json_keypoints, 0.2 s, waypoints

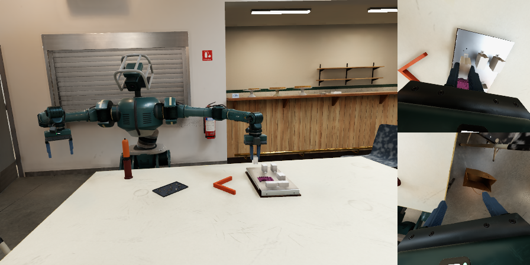R 419 -331 181, 0 0 -100, 50 -87 0, 84. L 433 662 110, 0 0 -100, 7 100 0, 21. Base. Camera 1589 301 467, -98 6 -18, 6 100 -4
{"right": {"points": [418.8, -331.7, 301.3, 392.7, -286.2, 181.5, 444.7, -376.1, 181.0]}, "left": {"points": [432.5, 662.1, 230.3, 434.1, 682.3, 110.2, 431.2, 641.1, 110.4]}, "base": [0.0, 0.0, 0.000]}

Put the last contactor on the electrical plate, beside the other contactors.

{"right": {"points": [418.8, -331.8, 301.2, 392.8, -286.3, 181.4, 444.7, -376.2, 181.0]}, "left": {"points": [430.8, 668.2, 204.3, 431.8, 683.5, 84.2, 429.9, 652.1, 84.3]}}
